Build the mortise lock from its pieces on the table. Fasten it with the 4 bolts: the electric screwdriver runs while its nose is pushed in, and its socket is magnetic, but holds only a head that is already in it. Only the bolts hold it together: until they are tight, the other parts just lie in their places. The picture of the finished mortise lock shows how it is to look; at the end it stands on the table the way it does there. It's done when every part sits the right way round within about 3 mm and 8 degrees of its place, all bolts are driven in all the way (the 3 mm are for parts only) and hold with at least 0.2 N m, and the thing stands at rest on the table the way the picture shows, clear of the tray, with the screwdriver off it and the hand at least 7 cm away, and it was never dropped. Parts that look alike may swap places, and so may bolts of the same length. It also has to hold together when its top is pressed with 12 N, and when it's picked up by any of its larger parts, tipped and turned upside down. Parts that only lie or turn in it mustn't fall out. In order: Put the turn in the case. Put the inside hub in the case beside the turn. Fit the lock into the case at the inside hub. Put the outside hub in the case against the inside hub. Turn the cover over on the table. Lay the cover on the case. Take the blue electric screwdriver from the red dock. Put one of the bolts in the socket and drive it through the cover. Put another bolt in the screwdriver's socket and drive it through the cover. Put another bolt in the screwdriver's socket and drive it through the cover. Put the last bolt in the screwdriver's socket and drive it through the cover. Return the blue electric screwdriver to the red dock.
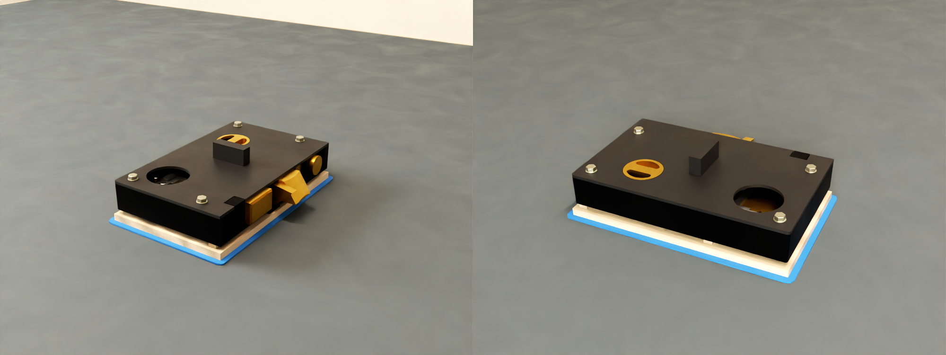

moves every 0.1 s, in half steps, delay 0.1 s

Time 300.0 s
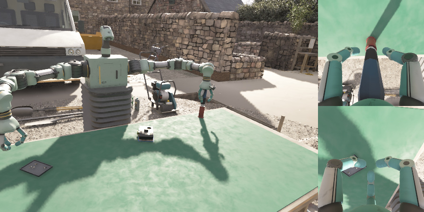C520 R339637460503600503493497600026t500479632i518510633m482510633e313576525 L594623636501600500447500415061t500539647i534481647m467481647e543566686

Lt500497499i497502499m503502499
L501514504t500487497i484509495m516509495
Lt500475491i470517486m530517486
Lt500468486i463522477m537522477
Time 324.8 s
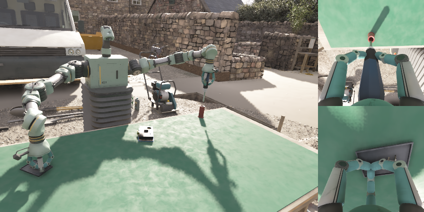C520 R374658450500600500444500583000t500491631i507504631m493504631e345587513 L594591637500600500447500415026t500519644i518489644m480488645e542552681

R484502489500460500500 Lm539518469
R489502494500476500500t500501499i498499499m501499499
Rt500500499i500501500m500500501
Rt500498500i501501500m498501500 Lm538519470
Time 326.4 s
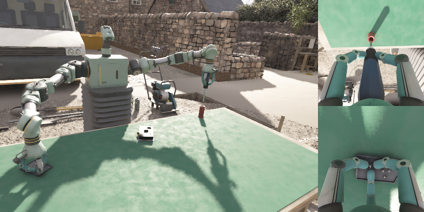C520 R372659449500600500426500567016t500484632i514508632m485509633e345587513 L594591637500600500447500415026t500519644i518490644m480487645e542552681

R498494513
hold
Lm537520470
hold
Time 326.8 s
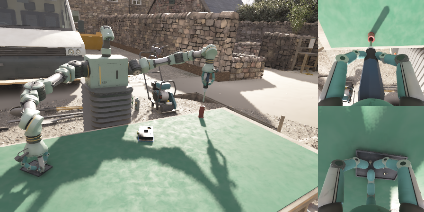C520 R372658450500600500426500567016t500484632i514508632m486508632e343586514 L594591637500600500447500415026t500519644i518490644m480488645e542552681

hold
hold
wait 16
Lm537520470
hold
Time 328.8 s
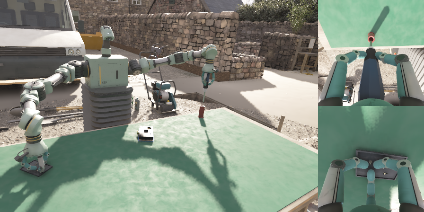C520 R372658450500600500426500567016t500484632i514508632m486508632e343586514 L594591637500600500447500415026t500519644i518490644m480488645e542552681

R500500500
R500500500500502500500
hold
R500500502498504500500
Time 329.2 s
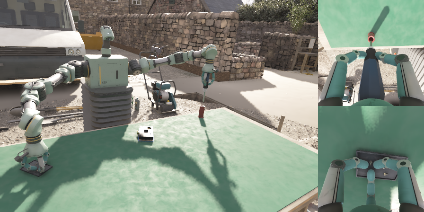C520 R372658450500600500427500568016t500484632i514508632m486508632e343587513 L594591637500600500447500415026t500519644i518490644m480488645e542552681

R500502502
R500504502
R496506501
R496506501
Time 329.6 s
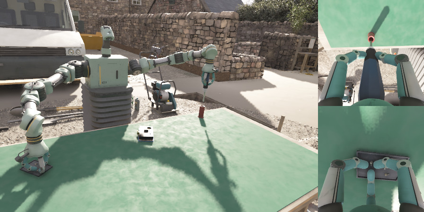C520 R373659450500600499427500569016t500484632i514508632m486508632e343587514 L594591637500600500447500415026t500519644i518490644m480488645e542552681

hold
hold
Rt500499501i501501501
hold
Rm500499501
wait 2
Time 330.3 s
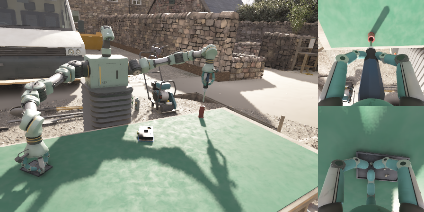C520 R373659450500600499427500569015t500485632i514508632m486508632e344587514 L594591637500600500447500415026t500519644i518490644m480488645e542552680

Rm500500501
R498504502
R498506502i501501501
Rt500498501
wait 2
Rm500500502
hold
Rm499500502
R496506503t500501500i499500500m501499500 Lm538519470
Rt500503499i496498498m503498498
Rt500505497i494496496m506496496
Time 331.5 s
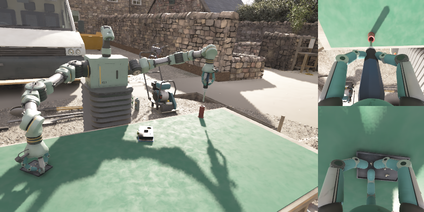C520 R373659450500600499427500569013t500485632i513508632m488507632e344587513 L594591637500600500447500415026t500519644i518490644m480488645e543552680

Rt500505497i493496496m506496496
Rm505497497
Rt500503500i497498499m503498499
hold
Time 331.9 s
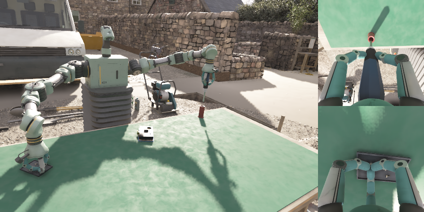C520 R373660450500600499427501569002t500489629i507504629m493503628e344588514 L594591637500600500447500415026t500519644i518490644m480488645e542552681

Rt500502500i497499499m503499500
Rt500503499i496498498m503499499
hold
Rt500502500i497499499m502499499
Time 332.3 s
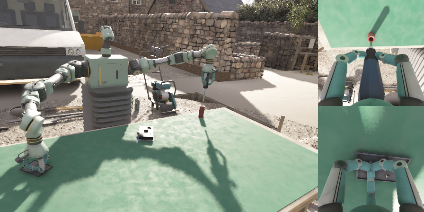C520 R373660450500600499427501569000t500491630i507504630m494503629e344588514 L594591637500600500447500415026t500519644i518490644m480488645e542552681

Rt500500501i499499500m501500501
hold
Rt500501501i498499500
Rt500501500
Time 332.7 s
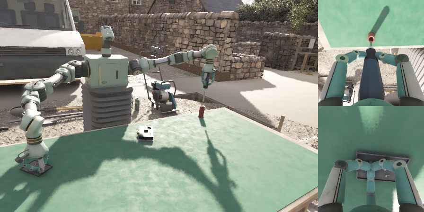C520 R373660450500600499427500569000t500491630i507504630m494503630e344588514 L594591637500600500447500415026t500519644i518490644m480488645e543552680

Ri498499499
Rt500502500m502499499
hold
hold
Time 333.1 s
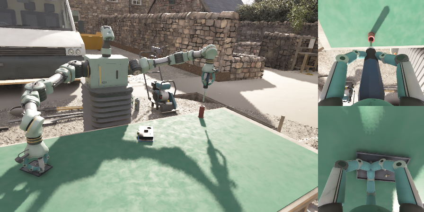C520 R373660450500600499427500569000t500491631i507504631m494503630e344587514 L594591637500600500447500415026t500519644i518490644m480488645e542552680

hold
Ri497499499
R496498503
R498492502
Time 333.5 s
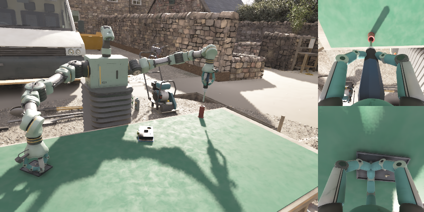C520 R373660450500600499427500569000t500492631i507504631m494504630e344587514 L594591637500600500447500415026t500519644i518490644m480488645e542552680

R498482502t500502499 Lm537520470
R498474502t500502499i497498498m503498499
R496470503
R496474503 Lt500476486
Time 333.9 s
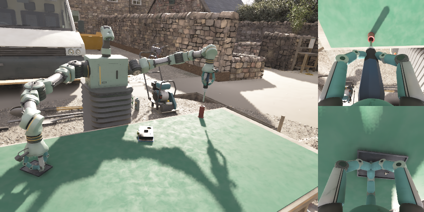C520 R373656450500600499427500569000t500492631i507504631m494503631e343586513 L594591636500600500447500415026t500519644i518490644m480488645e542552681

Li466518472
R498492500
hold
hold
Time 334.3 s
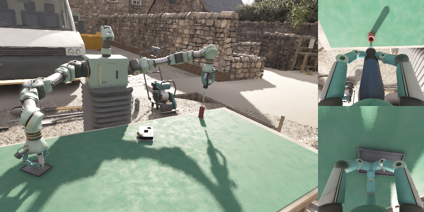C520 R373655450500600499427500569000t500492631i507504631m494503631e343585513 L594591637500600500447500415026t500519644i518490644m480488645e542552681

hold
hold
hold
R496498503
Lm538519470
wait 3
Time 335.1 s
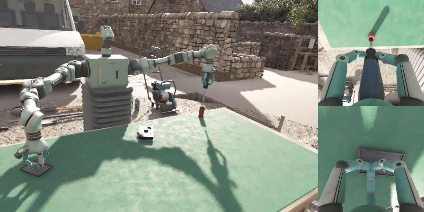C520 R373655450500600499427500569000t500492631i507504631m494503631e342584513 L594591637500600500447500415026t500519644i518490644m480488645e542552681

Lm537520470
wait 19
Li465518472
hold
hold
hold
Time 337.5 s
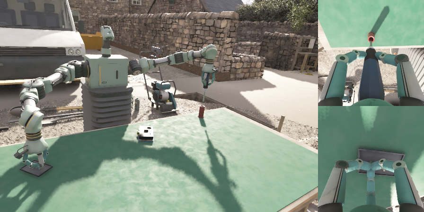C520 R373655450500600499427500569000t500492631i507504631m494503631e342585513 L594591637500600500447500415026t500519644i518490644m480488645e542552681

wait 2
Lm537520470
hold
R498494502 L493494497
R498490502 L486494490500500502500
R505480505502494498500 L473492475499502504500
R516470511503484493500 L455492456498502509500
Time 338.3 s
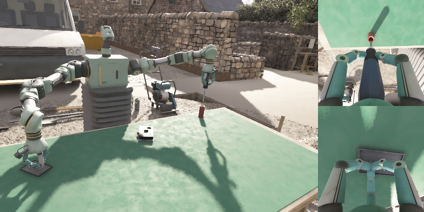C520 R373654450500600499427500569000t500492631i507504631m494503631e342584513 L593591636500600500447500415026t500519644i518490644m480488645e543552680

R535460522503468485500 L439492434496504511500
R555456534504448477500 L426492418494504513500
R574456545502432469500 L418494410494504513500
R587458551499418464500 L416494408493502516500
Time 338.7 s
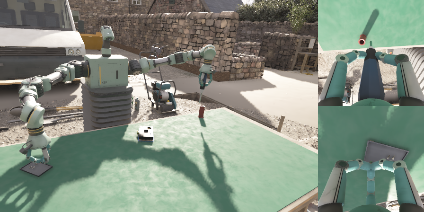C520 R380647454508600502415506552000t500492631i507504631m494503631e339581514 L583590624493600498446494416026t500519644i518490644m480488645e543552676

R594466556497414460500 L416496408493502516500
R596476557492412459500 L418496410493504516500
R599486559488414456500 L418496408493504516500
R597494559483414452500 L418494408493504516500
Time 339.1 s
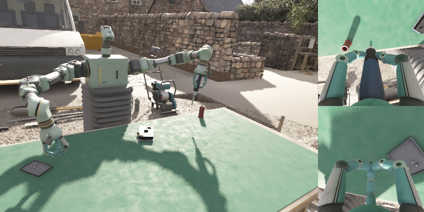C520 R397642463528595509404528503000t500492631i507504631m494503631e337582514 L569591607484599494445487418026t500519644i518489644m480488645e545551669

R597500559479416451500 L416494408491502516500i466519472
R594502558474418450500 L416494408491502516500
R597504559468422449500 L416494408491502516500
R599512559465424445500 L418494408493504516500m536521470
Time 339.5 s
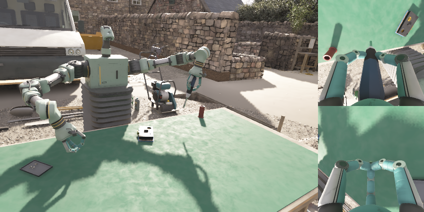C520 R415642474548586517427550453000t500492631i507504631m494503631e338589515 L555591591475596491445478419026t500519644i518490644m481487645e546552659

R601522558461428444500 L418496408493504516500
R599532559457430443500 L418496408493504516500
R592534554455438445500 L416496408493502516500
R583534550458448451500 L418496410492502514500
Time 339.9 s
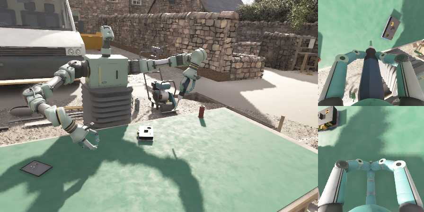C520 R433646484566572523473551418000t500492631i507504631m494503631e342600517 L540591574466593488446470422026t500520644i518490644m481487645e545553647

R564526539466462462500 L416496410490502514500m535522471
R544518526477474474500 L416494410490504514500
R523506516487486484500 L416496410491504516500
L416498410493502516500
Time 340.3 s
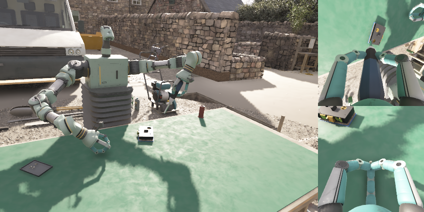C520 R444650490575561527503537407000t500492631i507504631m494503631e346607519 L526591557458589484447462424026t500520644i518489644m481487645e543555633

L418506412493502516500
L418514412492502514500m535522471
L419524414490502514500
L421534415492502514500
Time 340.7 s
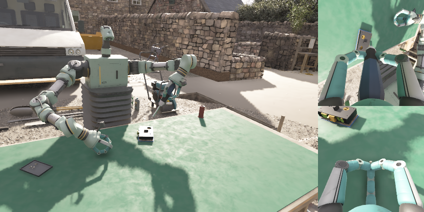C520 R445650491575560527505536407000t500492631i507504631m494503631e346608519 L512593541450585482450454427026t500520644i518489644m481487645e539559619

R498498502 L421540417492502514500m534523471
L423544417492502514500t501476486
L421546417490502514500t501476486
L421544417490502514500t501476486
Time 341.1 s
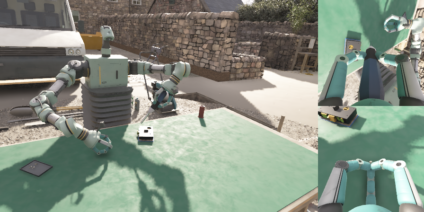C520 R445651491575560527505536407000t500492631i507504631m494503631e346608519 L498600526443579479453447429026t500520644i517489644m481488645e533567606

L424544419490502514500t501476486i467520472
L428542422492502512500t501476486
L434538431492502512500t501476486
L443534444494502509500t501476486
